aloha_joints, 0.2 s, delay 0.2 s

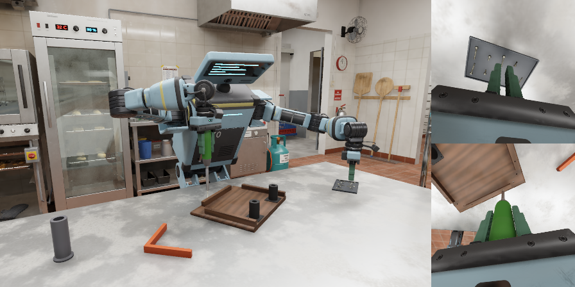R joints 137 54 -92 112 103 -97 40, 472 -259 219, 1 0 -100, 31 -95 0, 34. L joints 100 49 -67 77 75 -93 -117, 592 380 48, 0 0 -100, 62 -79 0, 10. Torso joints 352. Base. Camera 1323 -665 421, -87 45 -19, 46 89 -1
[1.739, 0.853, -1.171, 1.344, 1.310, -1.622, -2.039, 0.09, 2.391, 0.940, -1.600, 1.948, 1.790, -1.686, 0.701, 0.31, 0.352, 0.000, 0.000, 0.000]

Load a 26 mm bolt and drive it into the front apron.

[1.739, 0.854, -1.171, 1.345, 1.310, -1.622, -2.039, 0.09, 2.389, 0.938, -1.600, 1.948, 1.789, -1.685, 0.703, 0.21, 0.352, 0.000, 0.000, 0.000]
